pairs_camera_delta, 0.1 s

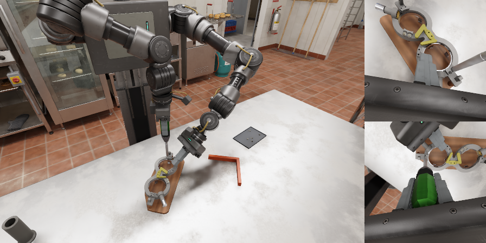R -64 27 723, 1 81 59, 4 59 -81, 33. L -26 160 756, -64 77 6, -53 -50 69, 0. Base. Camera 642, -2 -81 -59

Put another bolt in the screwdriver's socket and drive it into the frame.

R: position x=+1 y=+0 z=-1 rotation rx=-0.1 ry=+0.0 rz=+0.0 grip=-31 | L: position x=+0 y=+0 z=+0 grip=+1 | base forward=+0 left=+0 turn_left=+0.0
